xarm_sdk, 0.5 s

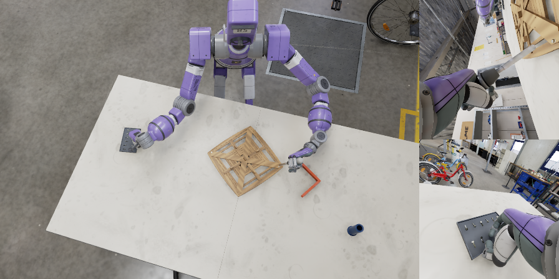R 463 -567 14, 11 -18 -98, -85 -53 0, 3, tips 18 34 106, 18 60 108, 7 44 74, -10 40 66. L 686 265 156, 97 -14 -21, 6 94 -34, 0, tips 35 -63 103, 20 -37 69, 5 -36 68, -9 -32 63. Base. Camera 1170 -88 1689, -40 -4 -92, -1 100 -3
right.set_servo_cartesian([463.3, -566.7, 13.8, -180.0, -12.0, -58.0])
right.set_gripper_position(22)
right.move_thumb(17.6, 34.3, 106.4)
right.move_index(18.4, 59.9, 107.8)
right.move_middle(6.6, 43.7, 74.2)
right.move_ring(-10.0, 40.0, 65.8)
left.set_servo_cartesian([686.1, 264.9, 155.9, -121.1, 66.3, -126.9])
left.set_gripper_position(0)
left.move_thumb(35.4, -63.1, 102.8)
left.move_index(19.8, -36.6, 68.9)
left.move_middle(5.5, -35.5, 68.4)
left.move_ring(-9.0, -32.4, 62.5)
base.move(0.0, 0.0, 0.0)

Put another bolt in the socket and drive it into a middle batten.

right.set_servo_cartesian([468.3, -576.4, -3.2, -179.9, -11.8, -58.5])
right.set_gripper_position(33)
right.move_thumb(17.6, 33.4, 106.5)
right.move_index(18.4, 60.6, 107.9)
right.move_middle(6.6, 43.7, 74.3)
right.move_ring(-10.0, 40.6, 65.6)
left.set_servo_cartesian([685.9, 264.7, 156.4, -121.7, 66.1, -127.5])
left.move_thumb(34.0, -64.3, 102.3)
left.move_index(21.0, -46.5, 56.8)
left.move_middle(6.3, -43.6, 59.5)
left.move_ring(-9.4, -40.5, 52.9)
base.move(0.1, 0.1, 0.0)
